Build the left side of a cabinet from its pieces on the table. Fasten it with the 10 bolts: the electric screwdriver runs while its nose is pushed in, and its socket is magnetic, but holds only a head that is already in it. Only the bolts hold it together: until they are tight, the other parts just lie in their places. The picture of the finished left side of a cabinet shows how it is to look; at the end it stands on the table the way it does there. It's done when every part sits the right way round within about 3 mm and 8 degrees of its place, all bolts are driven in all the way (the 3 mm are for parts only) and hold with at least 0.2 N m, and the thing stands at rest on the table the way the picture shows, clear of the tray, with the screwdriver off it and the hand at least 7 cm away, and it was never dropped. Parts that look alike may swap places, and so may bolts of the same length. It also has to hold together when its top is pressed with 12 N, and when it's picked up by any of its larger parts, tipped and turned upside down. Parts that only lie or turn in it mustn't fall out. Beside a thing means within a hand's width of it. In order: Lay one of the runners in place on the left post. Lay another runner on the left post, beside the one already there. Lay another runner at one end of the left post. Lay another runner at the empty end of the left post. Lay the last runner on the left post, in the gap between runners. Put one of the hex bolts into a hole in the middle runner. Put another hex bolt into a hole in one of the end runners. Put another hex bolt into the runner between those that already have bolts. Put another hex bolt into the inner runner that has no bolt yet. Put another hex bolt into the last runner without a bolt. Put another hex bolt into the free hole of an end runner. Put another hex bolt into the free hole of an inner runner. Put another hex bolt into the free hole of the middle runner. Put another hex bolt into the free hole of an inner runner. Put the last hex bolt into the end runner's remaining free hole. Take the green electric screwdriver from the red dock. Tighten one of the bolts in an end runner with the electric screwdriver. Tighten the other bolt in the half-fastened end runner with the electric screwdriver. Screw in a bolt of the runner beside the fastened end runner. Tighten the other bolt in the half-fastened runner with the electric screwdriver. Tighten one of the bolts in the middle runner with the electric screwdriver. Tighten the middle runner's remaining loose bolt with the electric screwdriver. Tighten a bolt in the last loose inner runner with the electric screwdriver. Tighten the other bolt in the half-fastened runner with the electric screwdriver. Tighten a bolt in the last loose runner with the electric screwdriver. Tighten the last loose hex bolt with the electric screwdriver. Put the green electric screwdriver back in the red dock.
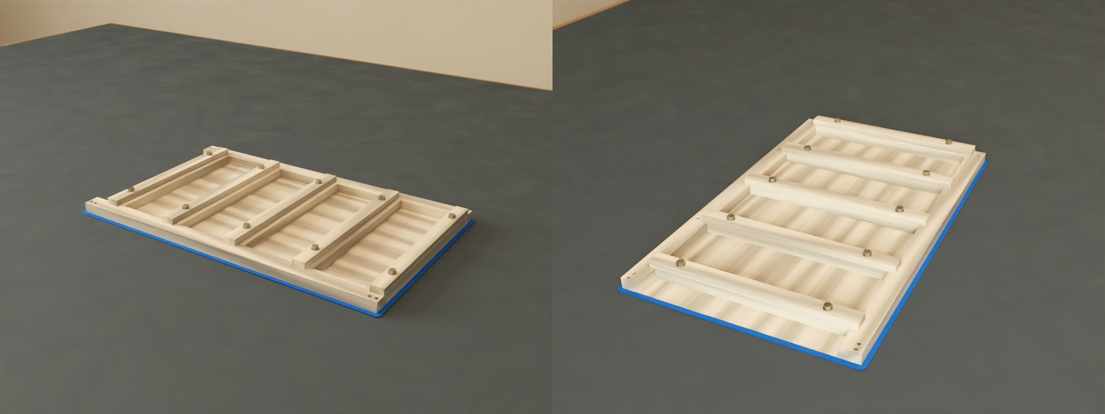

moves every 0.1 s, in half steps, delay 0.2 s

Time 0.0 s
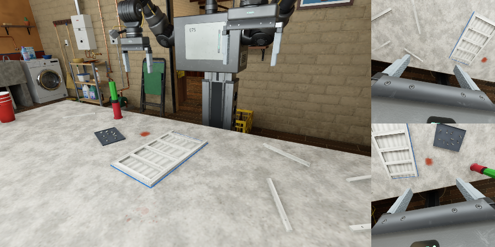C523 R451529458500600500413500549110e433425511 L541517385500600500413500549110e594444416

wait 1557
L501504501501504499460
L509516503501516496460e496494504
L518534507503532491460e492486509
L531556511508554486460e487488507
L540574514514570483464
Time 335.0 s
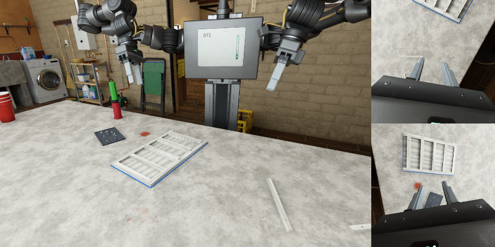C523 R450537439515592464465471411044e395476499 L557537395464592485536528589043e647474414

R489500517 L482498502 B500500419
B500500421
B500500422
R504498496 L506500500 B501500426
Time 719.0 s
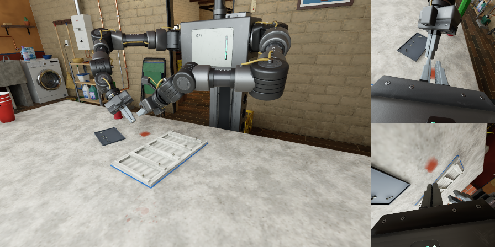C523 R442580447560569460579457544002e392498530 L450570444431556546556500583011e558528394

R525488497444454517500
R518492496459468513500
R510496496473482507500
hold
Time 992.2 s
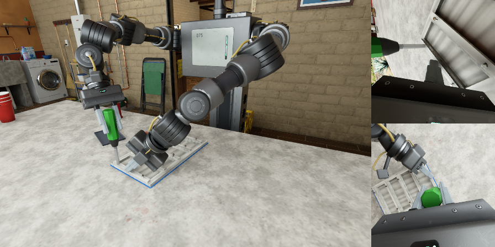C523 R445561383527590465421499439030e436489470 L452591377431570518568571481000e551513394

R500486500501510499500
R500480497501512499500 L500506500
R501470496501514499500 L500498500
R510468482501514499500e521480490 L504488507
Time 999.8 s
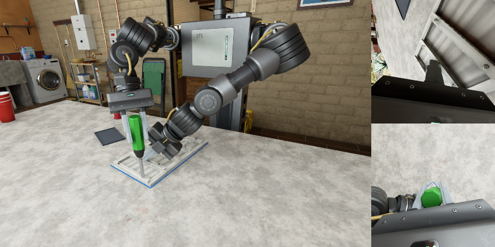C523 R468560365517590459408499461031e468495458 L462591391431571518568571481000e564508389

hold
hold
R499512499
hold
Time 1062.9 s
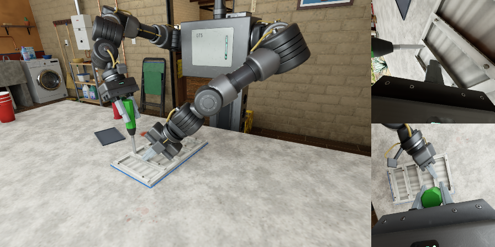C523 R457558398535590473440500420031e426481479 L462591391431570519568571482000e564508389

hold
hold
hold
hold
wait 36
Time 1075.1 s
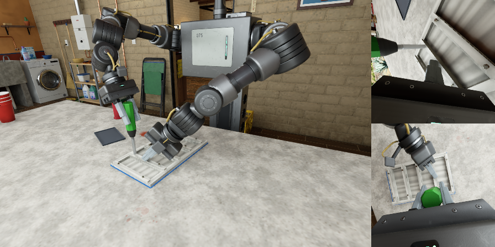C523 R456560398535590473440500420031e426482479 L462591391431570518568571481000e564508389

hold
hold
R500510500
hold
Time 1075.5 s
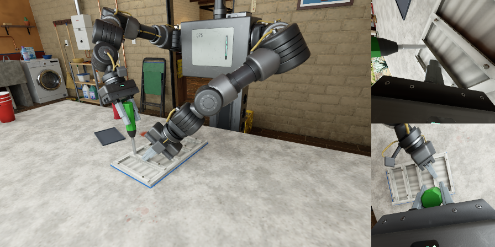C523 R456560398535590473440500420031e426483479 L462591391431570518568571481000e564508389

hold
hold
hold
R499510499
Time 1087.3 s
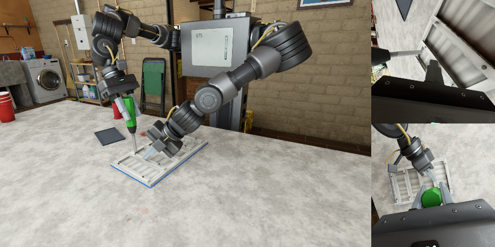C523 R459555394536589473440500420031e430480476 L463589392432571518568571482000e565506388

R580498456 L540508551
R572498467 L526520534
R554498477 L511526517
R530498487 L501524507
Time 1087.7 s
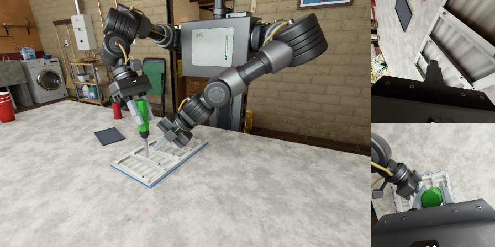C523 R472555383535590473440500420031e446482466 L472587403432571518568571482000e572504386

R511498497 L500516503
hold
R499498501 L499510501
hold
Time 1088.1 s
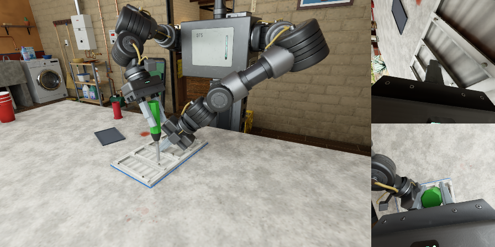C523 R480554380535590473440500420031e453483463 L473591405431570518568571482000e573506386

hold
hold
hold
hold
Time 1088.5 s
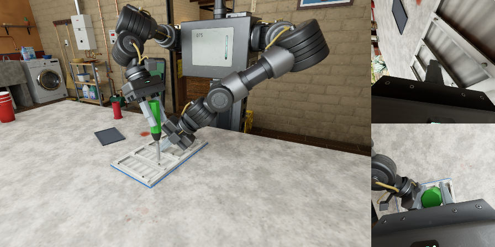C523 R480554380535590473440500420031e452483463 L473591405431570518568571482000e573506386

hold
hold
hold
hold
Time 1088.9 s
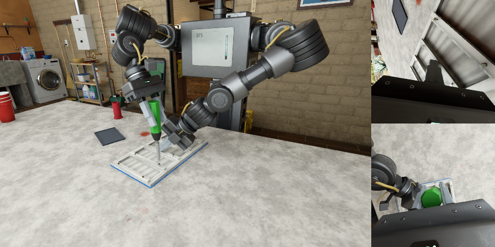C523 R480554380535590473440500420031e452483463 L473591405431570518568571482000e573506386

hold
hold
hold
hold
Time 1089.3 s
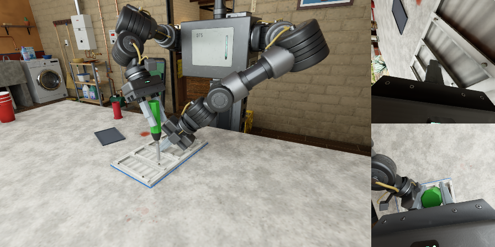C523 R480554380535590473440500420031e452483463 L473591405431570518568571482000e573506386

hold
hold
hold
hold
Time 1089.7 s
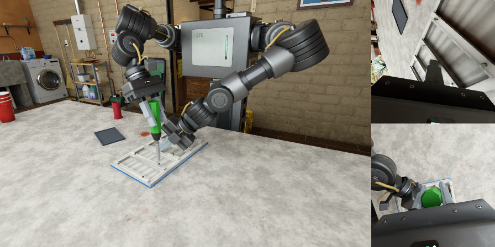C523 R480554380535590473440500420031e452483463 L473591405431570518568571482000e573506386

hold
hold
hold
hold
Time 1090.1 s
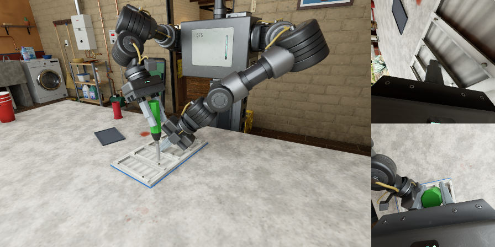C523 R480554380535590473440500420031e452483463 L473591405431570518568571482000e573506386

hold
hold
hold
hold
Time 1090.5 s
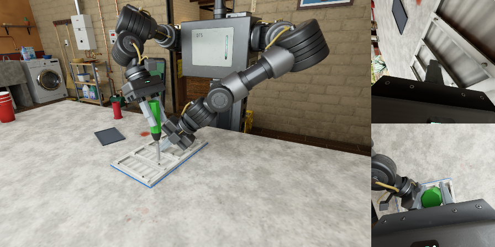C523 R480554380535590473440500420031e452483463 L473591405431570518568571482000e573506386

hold
hold
hold
hold
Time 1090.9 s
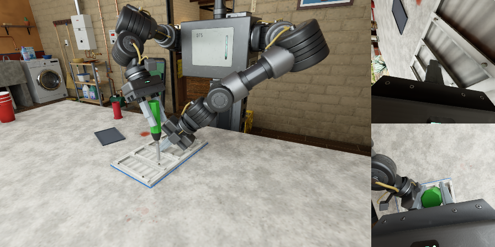C523 R480554380535590473440500420031e452483463 L473591405431570518568571482000e573506386

hold
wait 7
R499504499
R497514497
R497518497
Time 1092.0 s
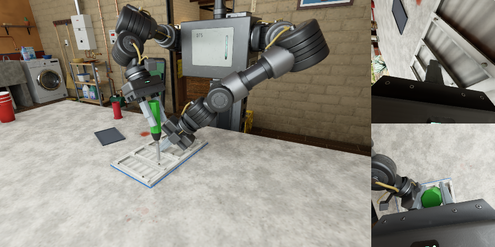C523 R480554380535590473440500420031e452483463 L473591405431570518568571482000e573506386

R497516497
R497510500
R499506501
R499502501
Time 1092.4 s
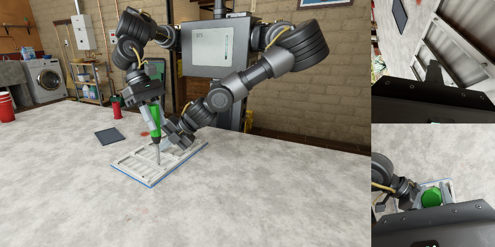C523 R480557379535590473440500420031e453485463 L473591405431570518568571482000e573506386

hold
R500500503
hold
R500498503
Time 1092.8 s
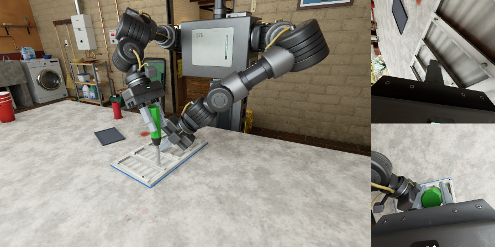C523 R480558380535590473440500420031e452486463 L473591405431570518568571482000e573506386

hold
R500502500
R500506500
R500508500
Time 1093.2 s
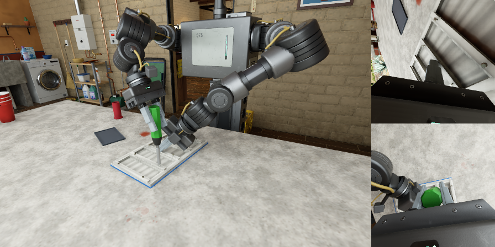C523 R480558380535589473440499420031e452486463 L473591405431570518568571482000e573506386

R499510499
R499512499
hold
hold
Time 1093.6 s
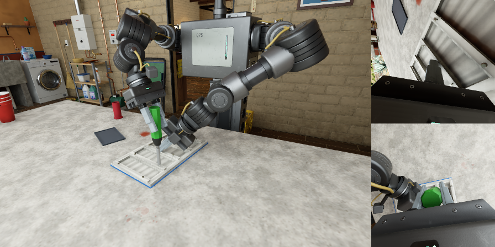C523 R480559380535589473440499420031e452486463 L473591405431570518568571481000e573507386

R499510499
hold
hold
hold
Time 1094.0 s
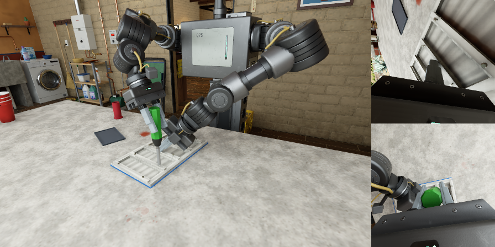C523 R480559380535590473440500420031e452487463 L473591405431570518568571481000e573507386

R499510499
hold
hold
hold
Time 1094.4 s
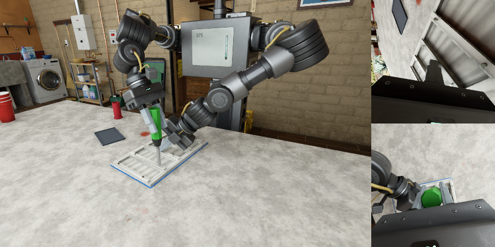C523 R480559380535589473440500420031e452487463 L473591405431570518568571481000e573507386

R499510499
hold
hold
hold
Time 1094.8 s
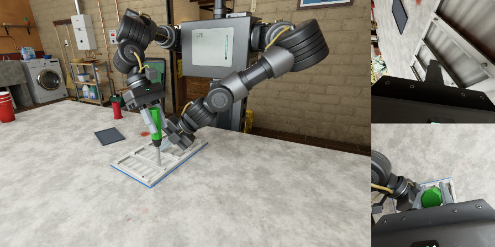C523 R480560380535589473440500420031e452487463 L473591405431570518568571481000e573507386

R499510499
hold
hold
hold
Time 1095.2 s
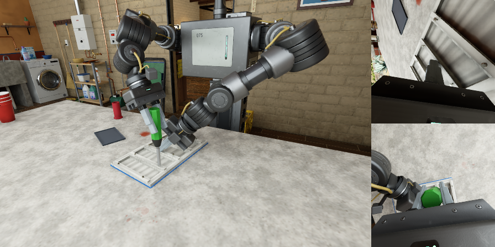C523 R480560380535589473440500420031e452487463 L473591405431570518568571481000e573507386

hold
R499510499
hold
R500510497
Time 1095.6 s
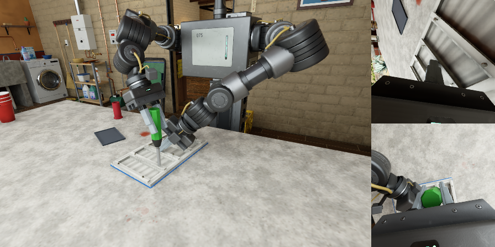C523 R480560380535589473440500420031e452487463 L473591405431570518568571481000e573507386

hold
hold
R499510499
hold
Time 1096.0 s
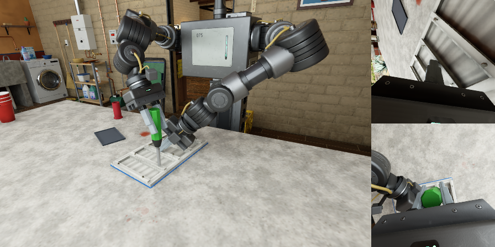C523 R480560380535590473440500420031e453487463 L473591405431570518568571481000e573507386

hold
R499510499
R499512499
hold
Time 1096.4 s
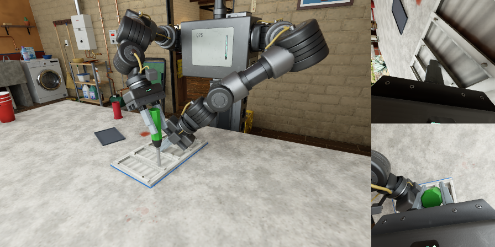C523 R480560380535590473440500420031e452487463 L473591405431570518568571481000e573507386

hold
hold
R499512499
hold
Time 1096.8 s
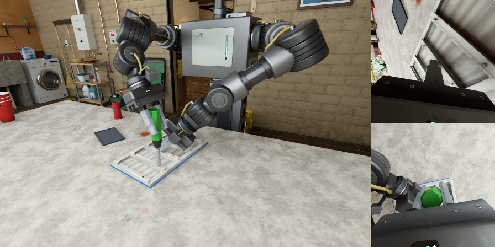C523 R480560380535590473440500420031e452488463 L473591405431570518568571481000e573507386

hold
hold
hold
hold
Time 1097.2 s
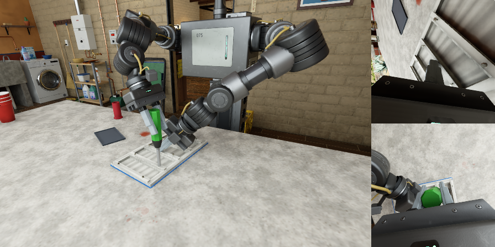C523 R480561380535589473440500420031e452488463 L473591405431570518568571481000e573507386

hold
hold
hold
hold
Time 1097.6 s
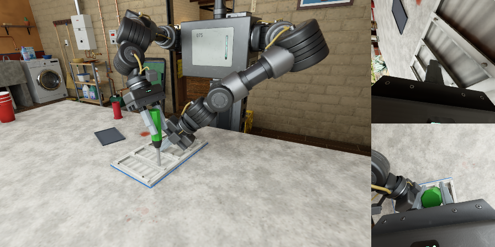C523 R480561380535589473440500420031e452488463 L473591405431570518568571481000e573507386

hold
hold
hold
hold
